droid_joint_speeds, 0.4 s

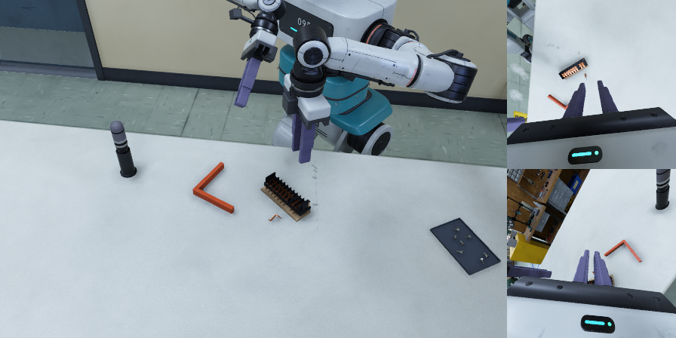R joints 116 15 -90 121 -118 76 -33, 447 85 270, 70 35 -62, -23 -70 -67, 12. L joints 123 52 -100 89 -69 106 -164, 461 309 266, 0 0 -100, 38 92 0, 30. Torso joints 263. Base. Camera 1036 814 961, -47 -54 -70, -76 65 0

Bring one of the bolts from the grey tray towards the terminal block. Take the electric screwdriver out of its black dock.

[0.00, 0.02, 0.00, 0.01, 0.01, 0.01, 0.01, 0.91, -0.02, -0.04, 0.01, -0.03, 0.00, -0.01, -0.01, 0.76, 0.000, 0.000, 0.000, 0.586]
